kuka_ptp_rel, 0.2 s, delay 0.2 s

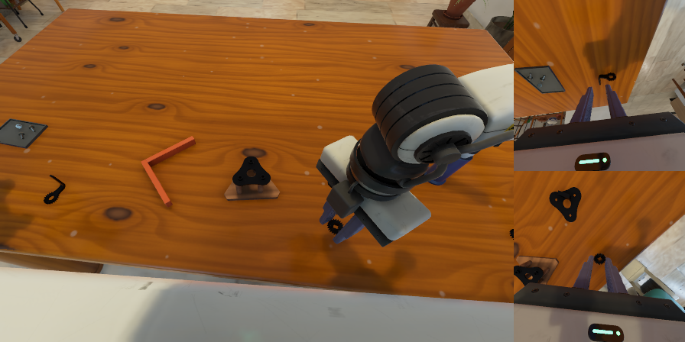R joints 102 38 -102 136 -86 80 -26, 287 -121 61, 0 0 -100, -85 -53 0, 28. L joints 118 92 -126 108 -130 92 -75, 356 647 66, 3 61 -79, -100 4 0, 30. Torso joints 257. Base. Head 4 57. Camera 140 5 453, 54 4 -84, 6 -100 0

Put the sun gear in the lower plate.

R: PTP_REL {A1 0.27, A2 -0.07, A3 0.31, A4 -0.14, A5 0.52, A6 0.18, A7 0.40}
R: GRIP(0.4)
